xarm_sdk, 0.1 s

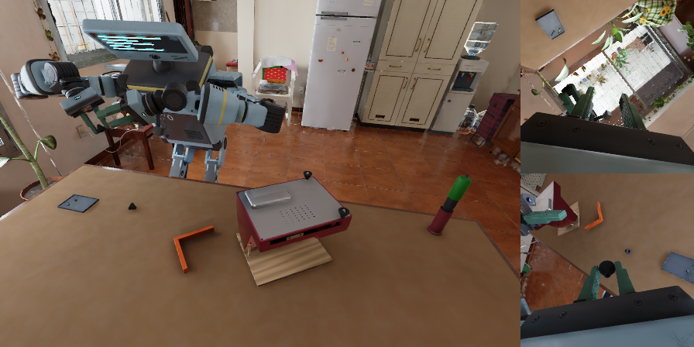R 461 -75 292, 25 61 -75, 59 -71 -38, 28. L 531 33 360, 35 -89 -30, 64 0 77, 46. Base. Camera 1137 600 649, -82 -15 -55, -20 98 3
right.set_servo_cartesian([460.8, -74.8, 292.2, -153.1, -32.9, 24.3])
right.set_gripper_position(215)
left.set_servo_cartesian([531.0, 32.9, 360.0, 111.4, 34.7, 34.3])
left.set_gripper_position(354)
base.move(0.0, 0.0, 0.0)

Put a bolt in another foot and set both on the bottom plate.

right.set_servo_cartesian([484.3, -68.5, 322.1, -144.5, -39.2, 18.8])
right.set_gripper_position(0)
left.set_servo_cartesian([531.1, 32.9, 361.2, 111.3, 34.7, 34.2])
base.move(0.0, 0.1, 0.0)
